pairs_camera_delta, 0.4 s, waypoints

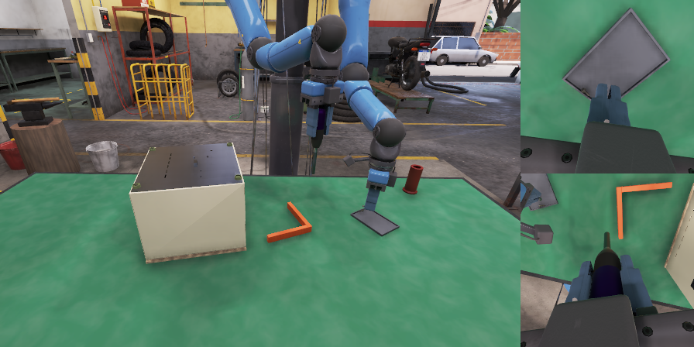R 150 -113 693, -1 89 46, -89 20 -41, 31. L 327 95 790, -5 91 41, -41 36 -84, 2. Base. Camera 492, 1 -89 -46

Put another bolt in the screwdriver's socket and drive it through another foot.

R: position x=+0 y=+0 z=+0 grip=-10 | L: position x=-45 y=-24 z=+4 rotation rx=+1.8 ry=-18.1 rz=+21.7 grip=+3 | base forward=+0 left=+0 turn_left=+0.0
